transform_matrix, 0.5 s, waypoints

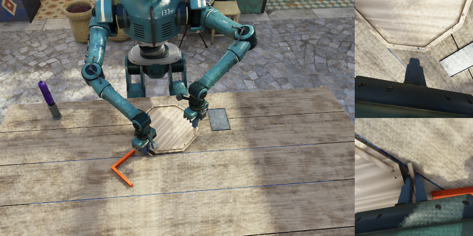R 547 -69 13, 0 0 -100, 73 -68 0, 8. L 491 162 113, 0 -1 -100, -64 77 0, 0. Base. Camera 1291 6 1064, -66 6 -75, 9 100 0
right matrix: 0.682 0.731 -0.002 0.547 0.731 -0.682 0.004 -0.069 0.001 -0.004 -1.000 0.013; gripper: 0.008
left matrix: -0.769 -0.639 -0.003 0.491 -0.639 0.769 -0.005 0.162 0.005 -0.002 -1.000 0.113; gripper: 0.000
base: 0.000 0.000 0.000

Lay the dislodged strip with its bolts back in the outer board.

right matrix: 0.812 0.583 -0.026 0.529 0.577 -0.795 0.186 -0.054 0.088 -0.167 -0.982 0.069; gripper: 0.000
left matrix: -0.929 -0.369 0.024 0.476 -0.353 0.866 -0.355 0.108 0.111 -0.338 -0.934 0.148; gripper: 0.030
